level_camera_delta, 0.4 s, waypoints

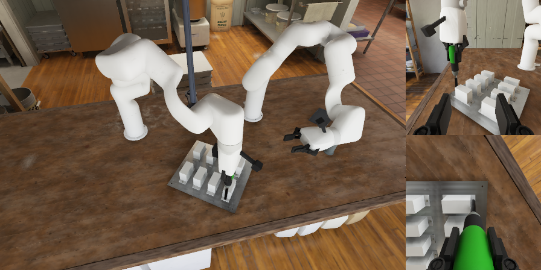R 94 666 468, 7 100 -4, -42 0 -91, 34. L 354 656 602, -98 0 -22, -22 0 98, 55. Camera 1624, 0 71 70, 100 0 0

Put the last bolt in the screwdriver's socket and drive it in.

R499501501500500500466 L500500500
